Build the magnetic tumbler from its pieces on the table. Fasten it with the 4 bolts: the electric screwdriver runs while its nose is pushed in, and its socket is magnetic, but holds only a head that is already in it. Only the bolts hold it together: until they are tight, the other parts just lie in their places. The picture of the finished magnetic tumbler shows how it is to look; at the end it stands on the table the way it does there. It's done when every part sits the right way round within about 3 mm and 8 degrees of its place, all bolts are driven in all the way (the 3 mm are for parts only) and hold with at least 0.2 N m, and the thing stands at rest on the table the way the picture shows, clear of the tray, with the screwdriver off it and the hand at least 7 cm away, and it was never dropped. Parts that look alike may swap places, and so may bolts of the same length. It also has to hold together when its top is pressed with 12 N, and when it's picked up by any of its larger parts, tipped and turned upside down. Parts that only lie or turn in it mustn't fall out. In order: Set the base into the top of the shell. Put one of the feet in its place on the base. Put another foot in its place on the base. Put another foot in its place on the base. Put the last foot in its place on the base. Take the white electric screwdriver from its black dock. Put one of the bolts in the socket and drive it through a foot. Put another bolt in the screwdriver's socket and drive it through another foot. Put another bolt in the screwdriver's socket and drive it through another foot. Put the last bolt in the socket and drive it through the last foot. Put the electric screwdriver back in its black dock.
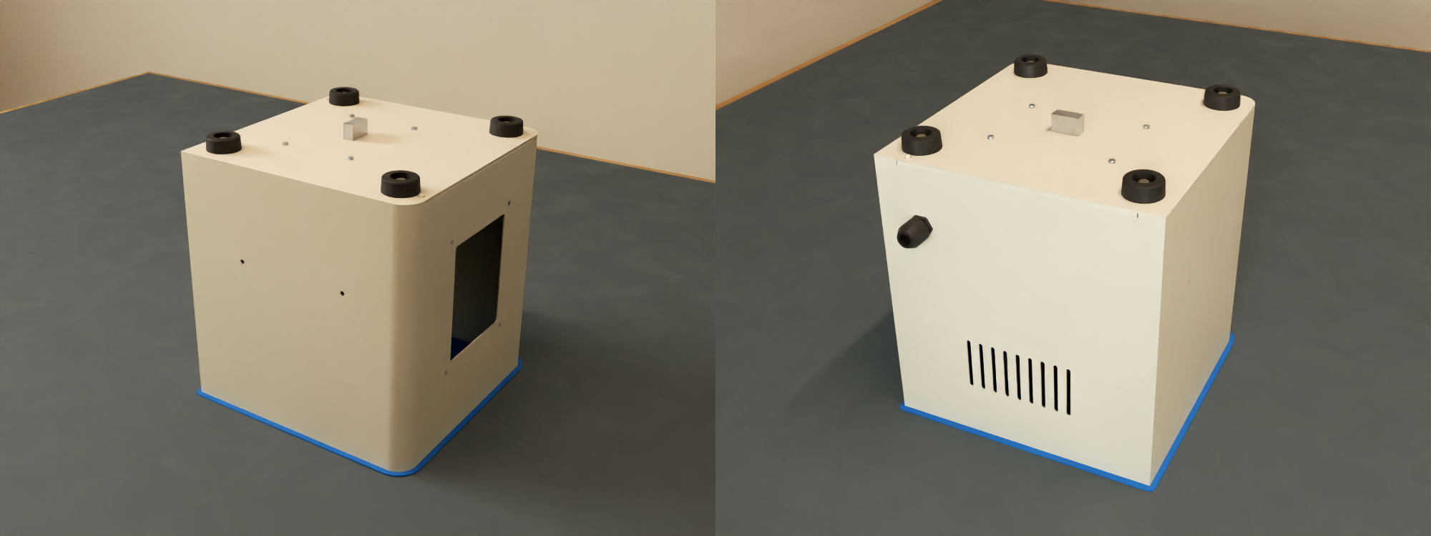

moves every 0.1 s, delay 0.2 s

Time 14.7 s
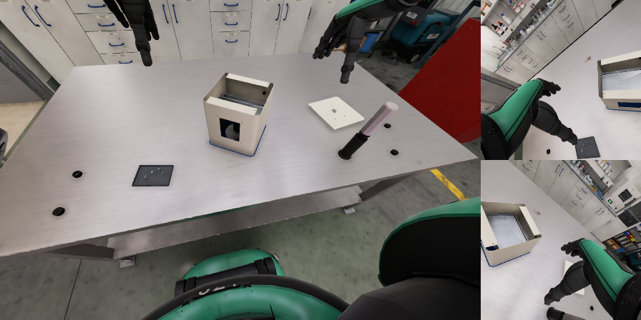C555 R555542350500600500477500597096t515488623i521606624m504606625r487607622l472604602e618497263 L458532339500600500523500403096t515512623i521394624m504394625r487393622l472396602e412539277

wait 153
Rm500499500
Ri498500500m500485500r500492501l500499501
Ri496500500m500453485r500462496l502480507
Ri495500500m501445465r502437471l505448498
Rm502459453r502447450l507438471
Ri498500500m502483465r502475452l505460452
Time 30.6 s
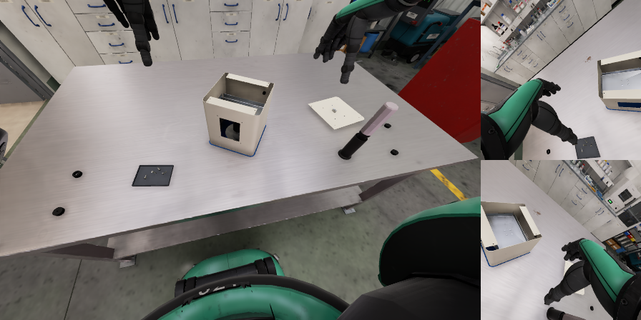C555 R555542350500600500477500597080t515488623i517606624m504560610r487565615l474579609e618497263 L458532339500600500523500403096t515512623i521394624m504394625r487393622l472396602e412539277

Rl502487464
Rm501499495l500500483
hold
Rm500500499r501500498l500501497
